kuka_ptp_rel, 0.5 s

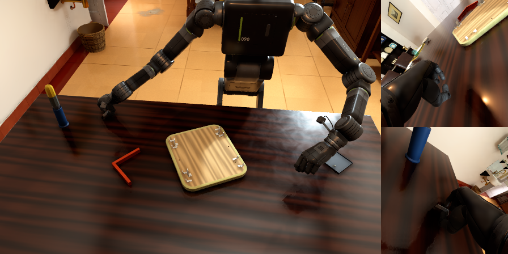R joints -3 39 23 82 -6 -96 91, 243 -689 1, -5 -12 -99, -46 -88 13, 6, tips 18 32 106, 18 62 108, 6 43 74, -10 40 66, -21 39 60. L joints 51 41 -55 74 94 -46 -54, 576 191 70, 19 -15 -97, -47 85 -23, 4, tips 18 -33 106, 19 -61 108, 6 -44 74, -10 -40 66, -22 -40 59. Torso joints 308. Base. Camera 1300 -152 943, -73 -8 -68, -10 99 -1

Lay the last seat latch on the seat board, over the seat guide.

R: PTP_REL {A1 -0.53, A2 0.66, A3 -0.58, A4 -0.21, A5 0.96, A6 0.25, A7 0.84}
R: GRIP(0.0)
R: SET_thumb({thumb_x -0.1, thumb_y 5.2, thumb_z 0.0})
R: SET_index({index_x 1.2, index_y -4.9, index_z 0.1})
